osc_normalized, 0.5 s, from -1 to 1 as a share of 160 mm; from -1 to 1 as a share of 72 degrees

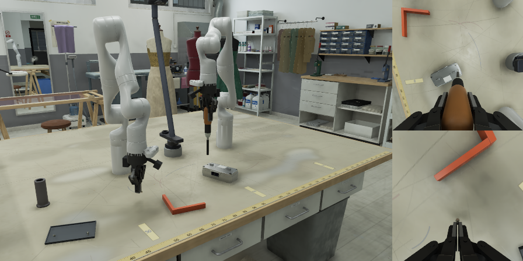R 391 -399 67, -2 -1 -100, 69 -73 0, 2. L 323 -7 287, 0 1 -100, -99 14 0, 36. Camera 1424 -866 599, -78 56 -27, 58 81 0

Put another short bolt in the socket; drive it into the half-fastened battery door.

[-0.098, 0.417, -0.004, 0.111, -0.051, 0.485, 1.00, 0.000, 0.000, 0.000, 0.000, 0.000, 0.000, 0.54]
